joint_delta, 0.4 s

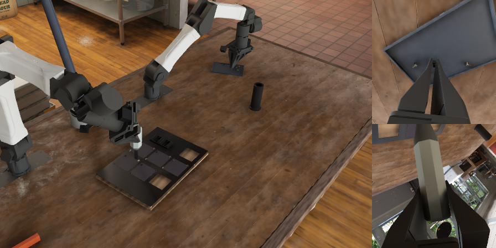R joints 16 0 101 37 50 0, 392 -90 202, 32 76 -56, -63 62 47, 34. L joints -76 51 54 75 90 3, 166 720 23, 1 0 -100, -98 18 -1, 6. Camera 1034 -653 883, -51 62 -60, 75 66 4

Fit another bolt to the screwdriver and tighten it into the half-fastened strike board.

R500500500500500500490 L496500511486500518499
